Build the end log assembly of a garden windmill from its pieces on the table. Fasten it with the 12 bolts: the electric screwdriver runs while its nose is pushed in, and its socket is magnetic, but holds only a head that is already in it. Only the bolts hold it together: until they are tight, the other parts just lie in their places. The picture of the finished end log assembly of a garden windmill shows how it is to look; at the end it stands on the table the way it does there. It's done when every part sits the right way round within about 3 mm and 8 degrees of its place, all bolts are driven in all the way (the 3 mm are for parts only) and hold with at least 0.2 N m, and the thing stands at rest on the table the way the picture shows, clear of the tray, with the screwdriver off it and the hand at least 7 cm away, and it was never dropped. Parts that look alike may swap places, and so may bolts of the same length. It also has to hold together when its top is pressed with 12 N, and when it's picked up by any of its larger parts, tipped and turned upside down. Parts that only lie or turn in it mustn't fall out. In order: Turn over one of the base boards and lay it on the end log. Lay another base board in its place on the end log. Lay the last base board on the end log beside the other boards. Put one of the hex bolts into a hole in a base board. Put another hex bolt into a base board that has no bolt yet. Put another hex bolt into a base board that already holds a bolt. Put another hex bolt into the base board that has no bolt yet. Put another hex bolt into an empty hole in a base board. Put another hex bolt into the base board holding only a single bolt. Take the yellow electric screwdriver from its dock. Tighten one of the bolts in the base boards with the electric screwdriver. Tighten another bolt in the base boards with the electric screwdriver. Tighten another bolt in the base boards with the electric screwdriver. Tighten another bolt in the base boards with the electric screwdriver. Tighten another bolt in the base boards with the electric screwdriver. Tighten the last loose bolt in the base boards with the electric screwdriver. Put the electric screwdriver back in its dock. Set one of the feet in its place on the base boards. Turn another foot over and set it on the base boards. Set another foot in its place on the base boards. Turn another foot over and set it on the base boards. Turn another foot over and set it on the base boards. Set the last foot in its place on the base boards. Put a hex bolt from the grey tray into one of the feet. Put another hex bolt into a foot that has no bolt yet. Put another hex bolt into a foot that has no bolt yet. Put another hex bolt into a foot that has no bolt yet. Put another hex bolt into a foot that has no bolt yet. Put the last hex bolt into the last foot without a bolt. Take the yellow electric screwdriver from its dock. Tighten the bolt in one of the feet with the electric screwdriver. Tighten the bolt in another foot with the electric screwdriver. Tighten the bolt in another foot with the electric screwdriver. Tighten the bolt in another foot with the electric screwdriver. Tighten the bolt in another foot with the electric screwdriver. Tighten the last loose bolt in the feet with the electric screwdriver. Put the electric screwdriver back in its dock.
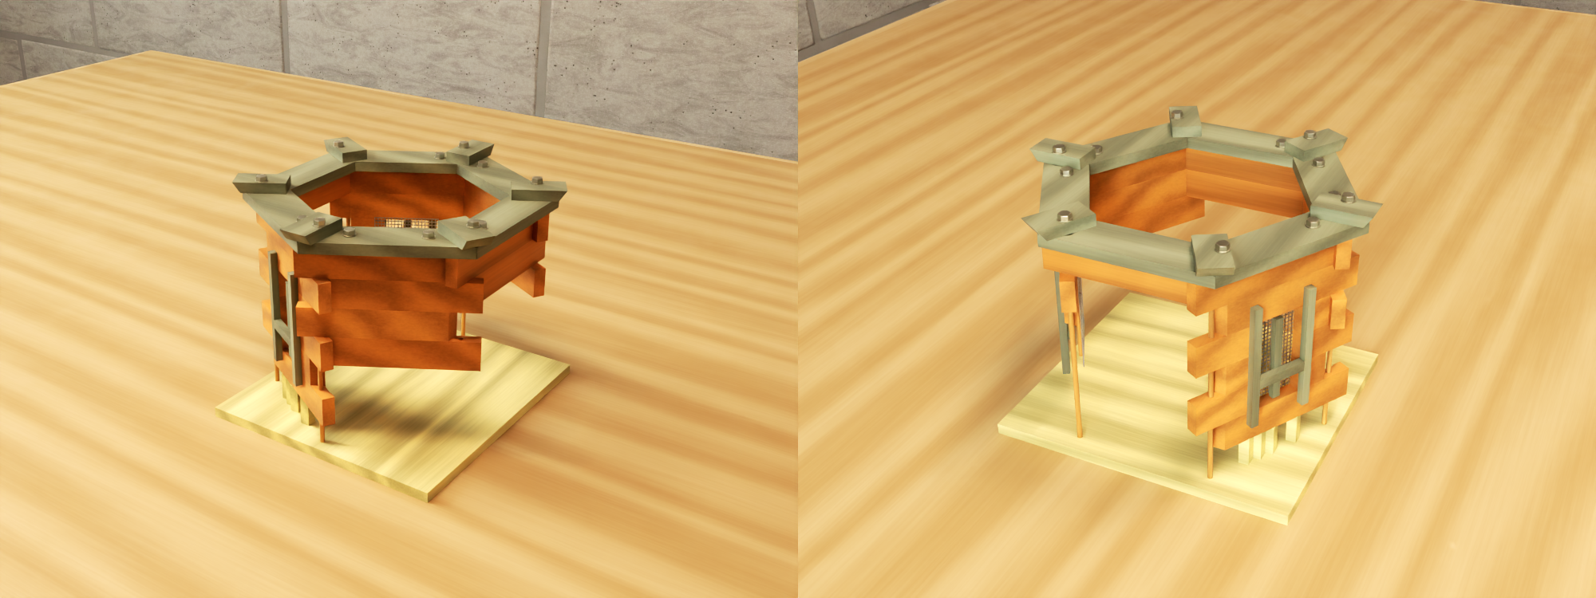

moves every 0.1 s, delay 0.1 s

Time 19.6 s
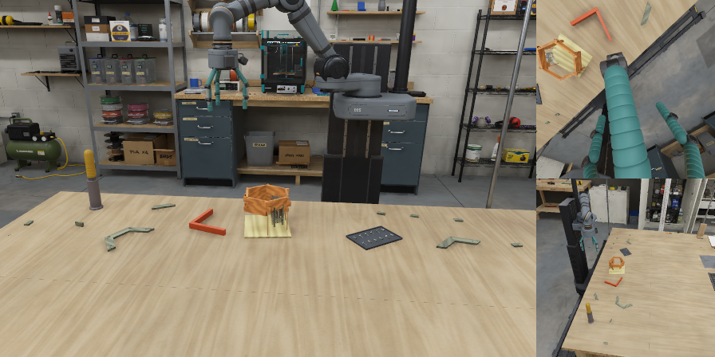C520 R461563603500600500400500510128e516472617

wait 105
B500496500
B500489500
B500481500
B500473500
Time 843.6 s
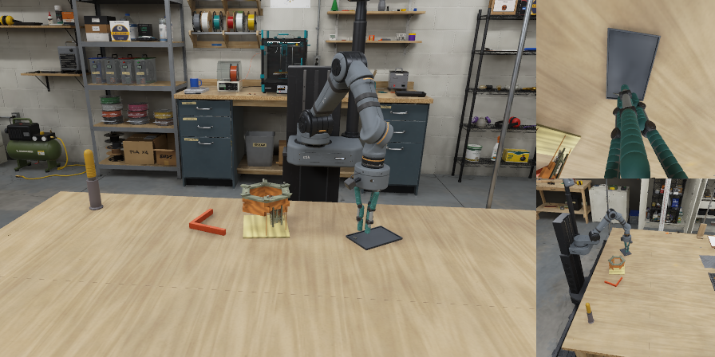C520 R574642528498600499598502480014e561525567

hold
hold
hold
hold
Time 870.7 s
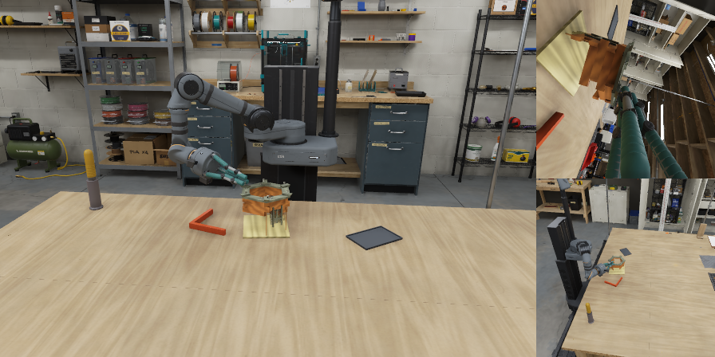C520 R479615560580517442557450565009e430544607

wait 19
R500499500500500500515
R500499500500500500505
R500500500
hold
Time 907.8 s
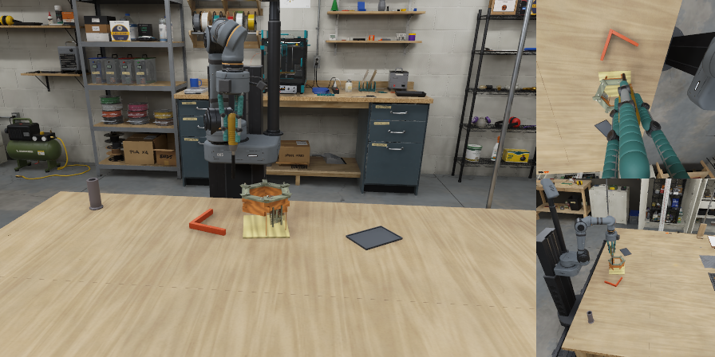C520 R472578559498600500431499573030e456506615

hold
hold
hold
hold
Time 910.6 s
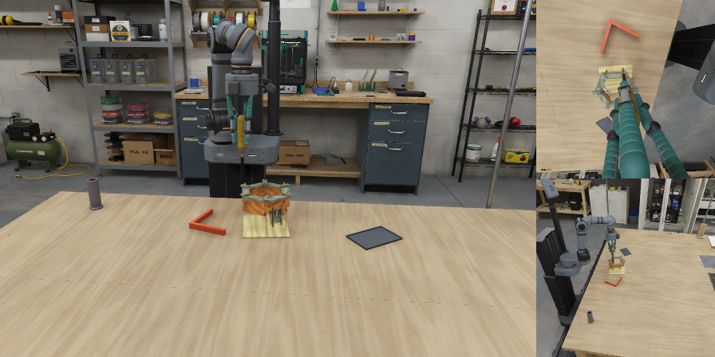C520 R479579559499600498433500574030e459506615

R501504501
R500503501
hold
hold
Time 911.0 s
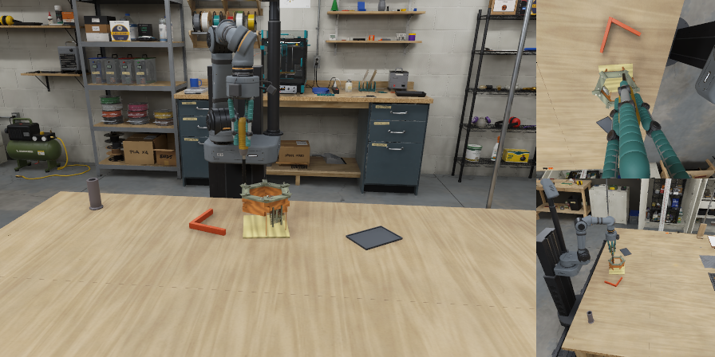C520 R480581559500600497433502575030e459506616

hold
hold
hold
R500501500
R500502501
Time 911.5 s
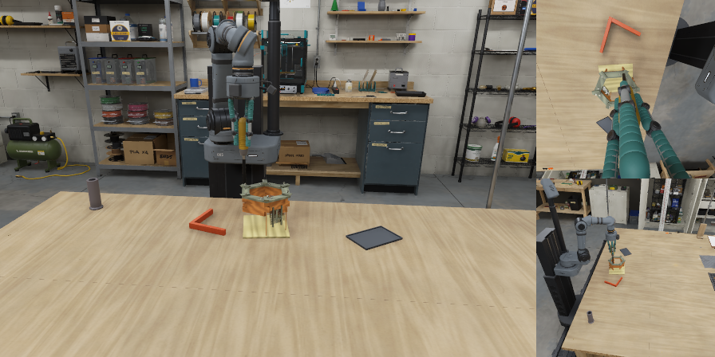C520 R480581559500600498433502575030e459506616

R501502501
hold
R500501500
hold
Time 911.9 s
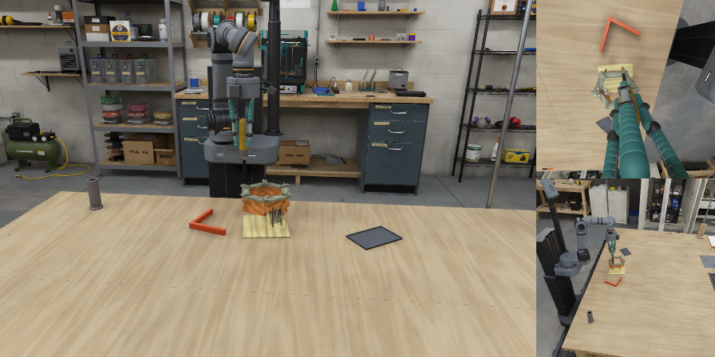C520 R480582559500600498434502575030e459506616

hold
R499501499
hold
hold
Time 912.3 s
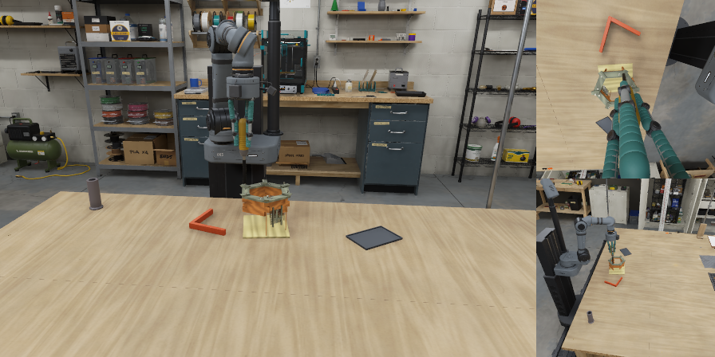C520 R480582559500600498433502575030e459506616

R499501500500500501500
hold
hold
R500502500
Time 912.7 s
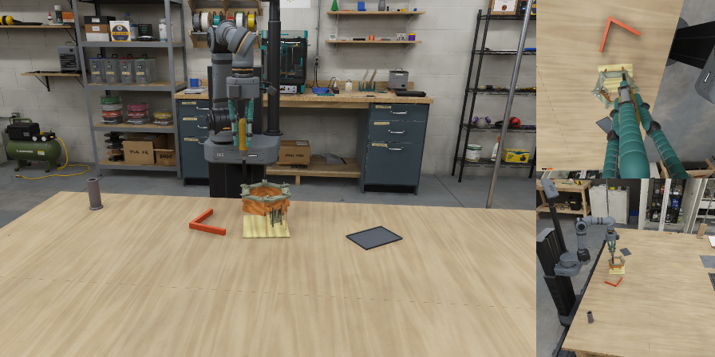C520 R480582559500600498433502575030e459506616

R500503499
R499504499
hold
R499503500
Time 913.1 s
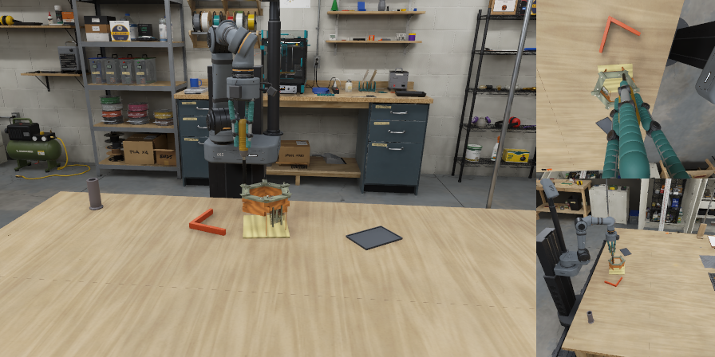C520 R480582559500600498433501575030e459506615

hold
R500504499
hold
R499504499
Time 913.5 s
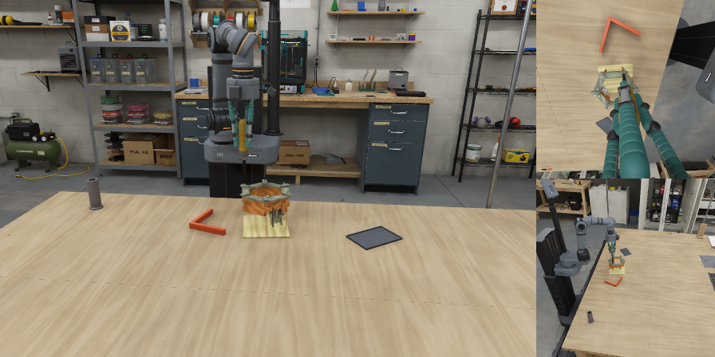C520 R480583559500600498433501575030e459506615

hold
R499504500
hold
hold
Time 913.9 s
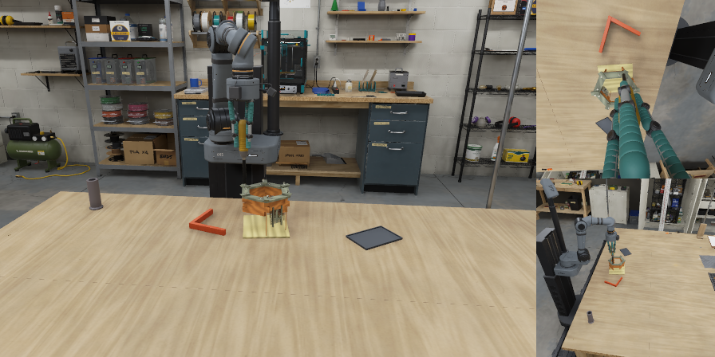C520 R480583559500600498433502575030e459506616

hold
hold
R500505499
hold
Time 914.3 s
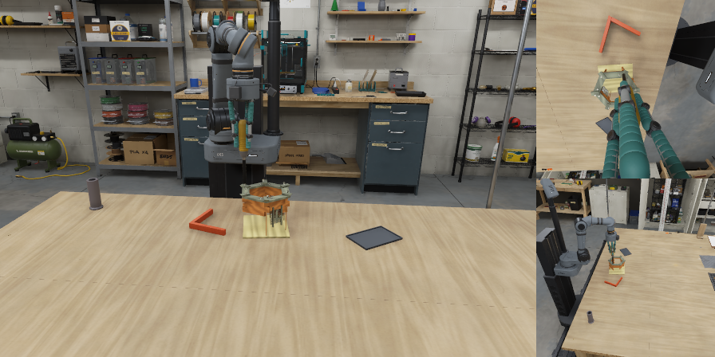C520 R480583559500600498433502575030e459506616

hold
hold
hold
hold
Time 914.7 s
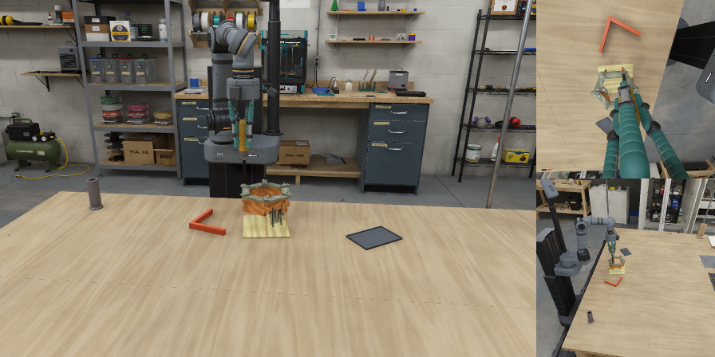C520 R480583559500600498433501575030e459506615

hold
hold
R499506499
hold
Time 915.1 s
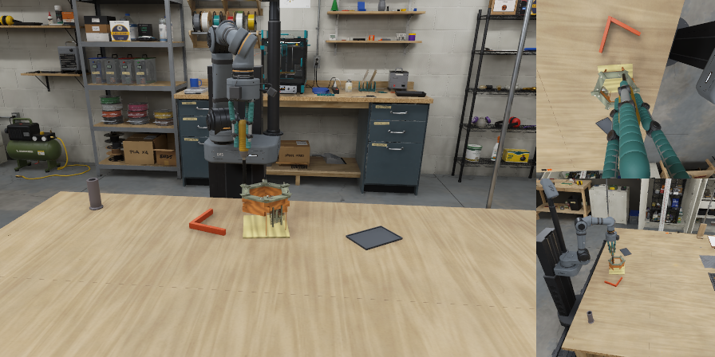C520 R480583559500600498433501575030e459506615

hold
hold
hold
hold
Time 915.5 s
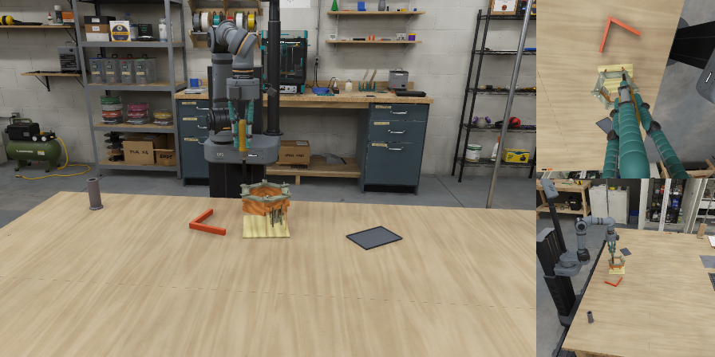C520 R480583559500600498433502575030e459506615

hold
hold
hold
hold
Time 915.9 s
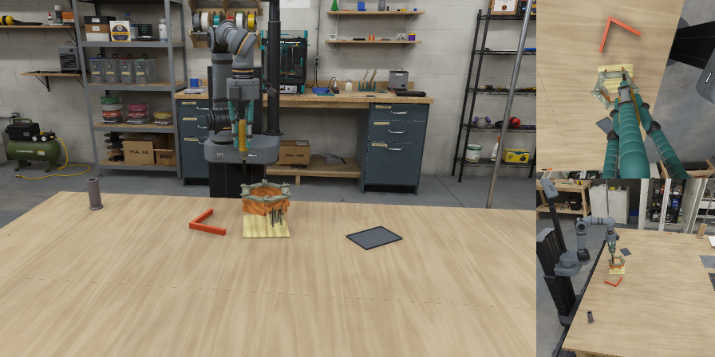C520 R480583559500600498433502575030e459506615

hold
hold
R499502500
R499499500
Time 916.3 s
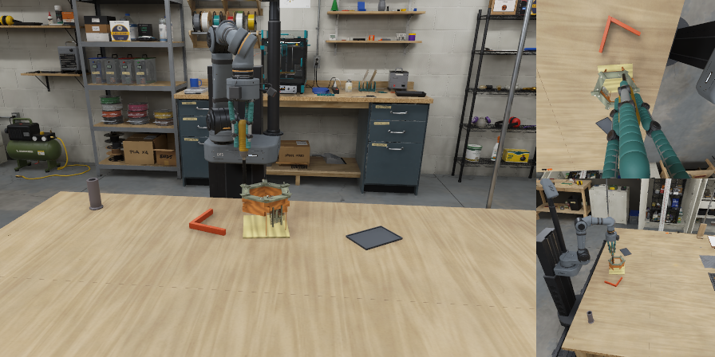C520 R480583559500600498433502575030e459506615

R499497500
R500498500
R500499500
hold
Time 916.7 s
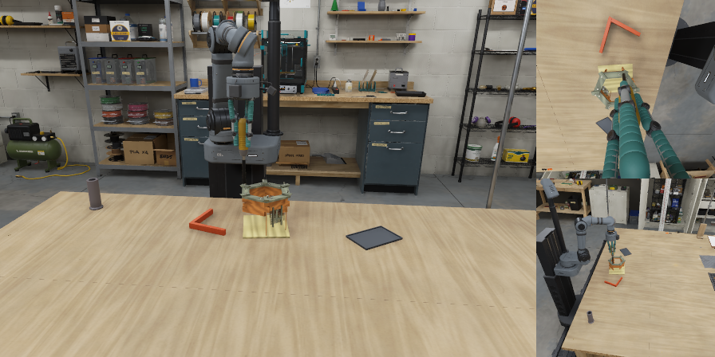C520 R480582559499600498433501575030e459506616

hold
hold
hold
R500500500
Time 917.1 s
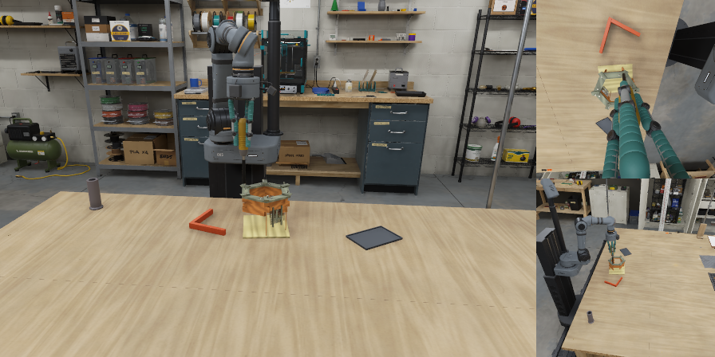C520 R480582559499600498433501575030e459506616

R500501500
hold
R500501500
hold
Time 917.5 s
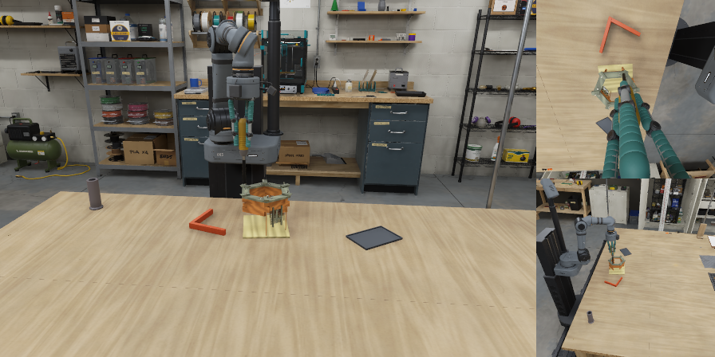C520 R480582559499600498433501575030e459506616

hold
hold
hold
R500502500
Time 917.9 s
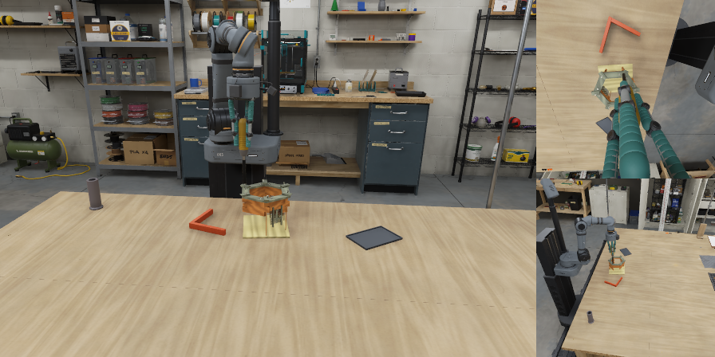C520 R480582559499600498433501575030e459506616

R500503500
R500504500
hold
R500503499
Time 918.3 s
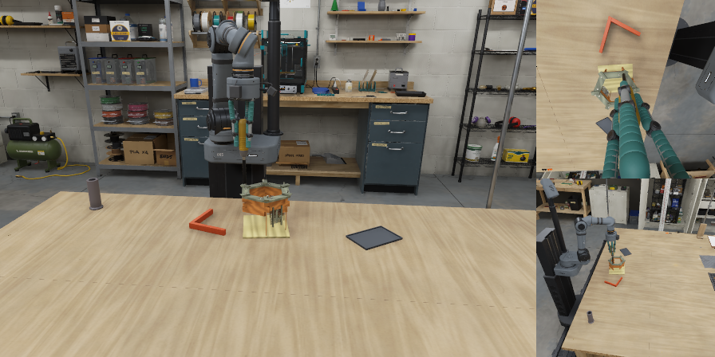C520 R480582559499600498433501575030e459506616

R500504499
hold
hold
R499503500
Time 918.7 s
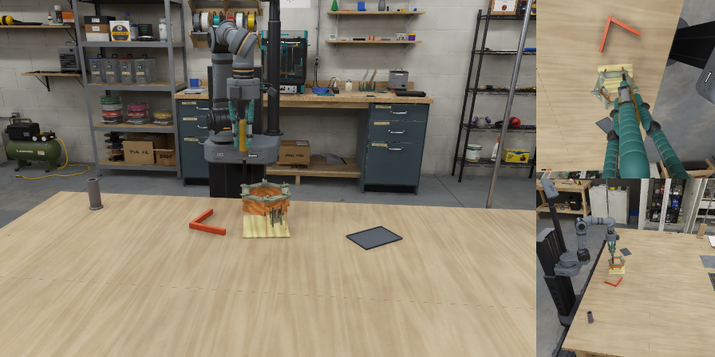C520 R480583559500600498433501575030e459506615

R499504500
hold
R499504499
hold
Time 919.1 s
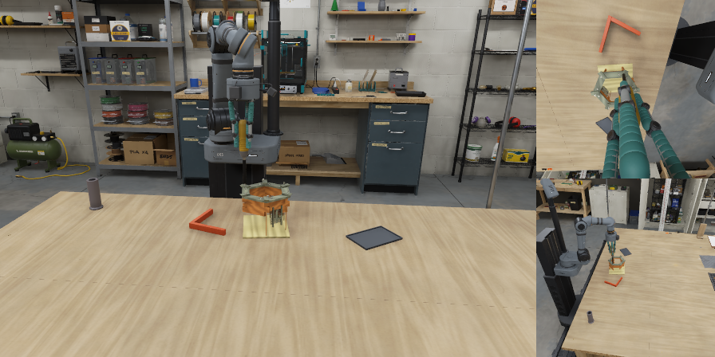C520 R480583559500600498433502575030e459506616

hold
hold
hold
hold
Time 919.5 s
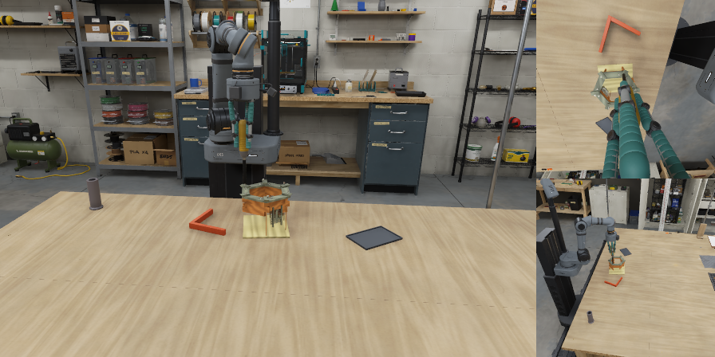C520 R480583559500600498433502575030e459506616

hold
hold
R499505499
hold
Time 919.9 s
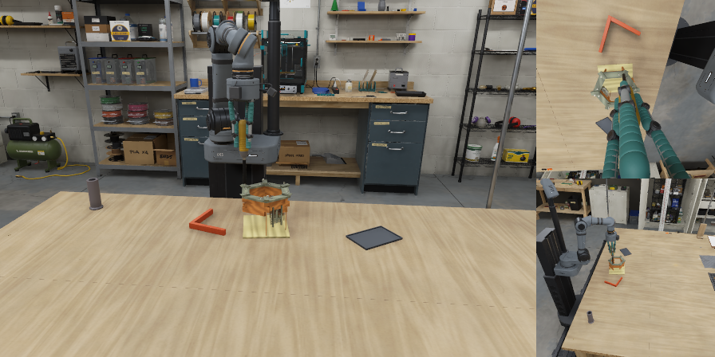C520 R480583559500600498433502575030e459506616

R499506499
hold
R499506499
hold
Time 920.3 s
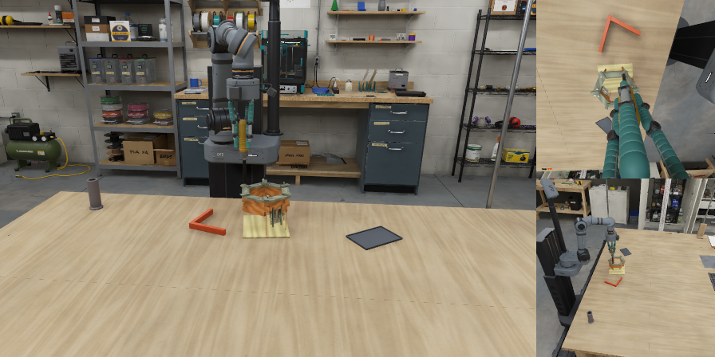C520 R480583559500600498433502575030e459506616

hold
hold
hold
hold
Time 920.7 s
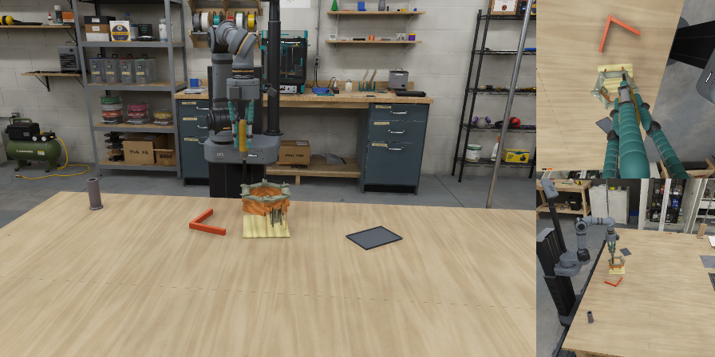C520 R480583559500600498433502575030e459506616

hold
hold
hold
hold
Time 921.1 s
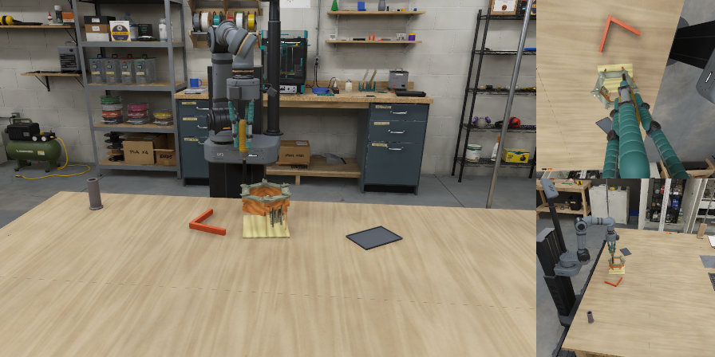C520 R480583559500600498433502575030e459506616

R499505498
R498505498
hold
R498504498
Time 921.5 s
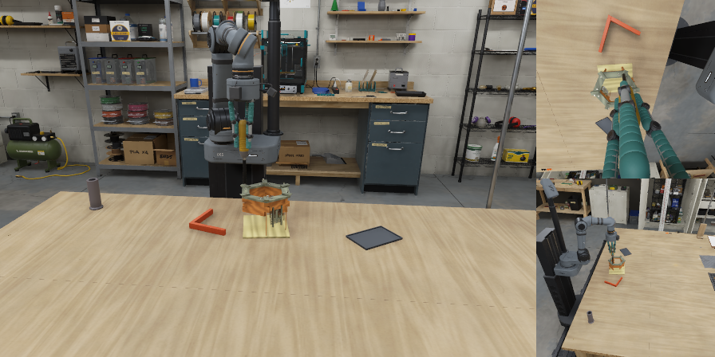C520 R480583559500600498433501575030e459506615

hold
hold
R498504499
hold
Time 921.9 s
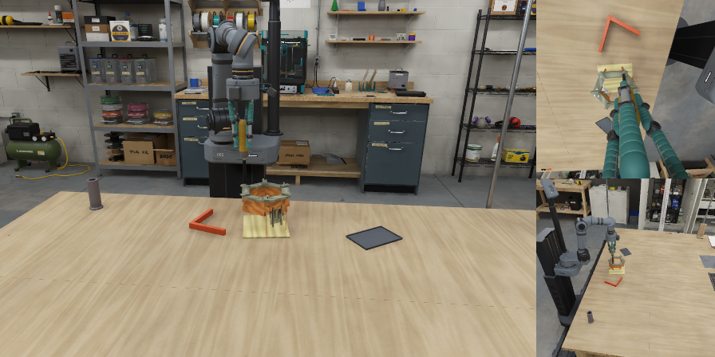C520 R480583559500600498433501575030e459506615

hold
R499505499
hold
hold
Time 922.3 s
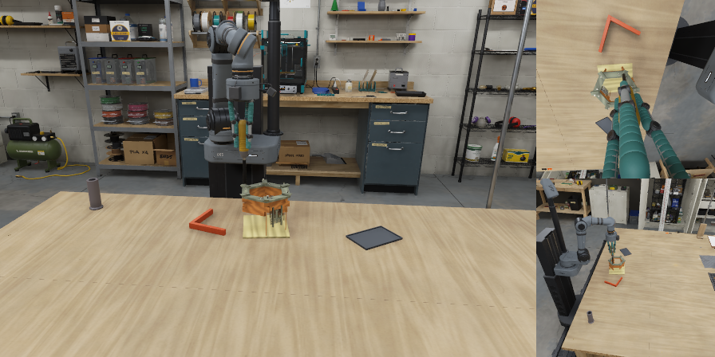C520 R480583559500600498433502575030e459506615

R499504499
hold
hold
hold
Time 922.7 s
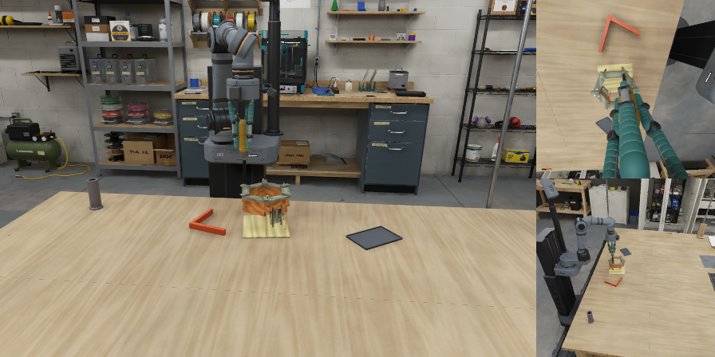C520 R480583559500600498433502575030e459506616

R499505499
R499506499
hold
hold
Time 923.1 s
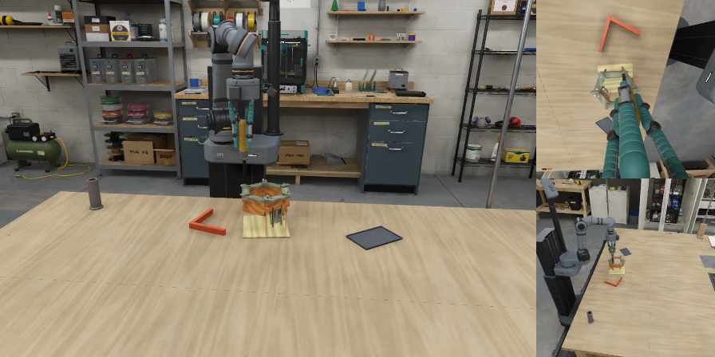C520 R480583559500600498433502575030e459506616

R499507499
hold
R499506499
hold
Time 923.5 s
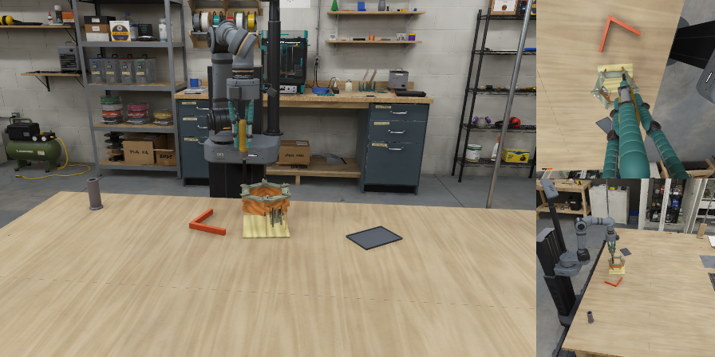C520 R480583559500600498433502575030e459506616

hold
hold
hold
hold
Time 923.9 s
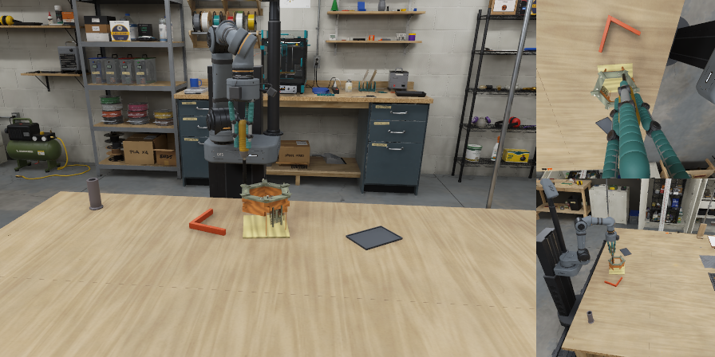C520 R480583559500600498433502575030e459506616

hold
R499504499
R500500499
R500497500
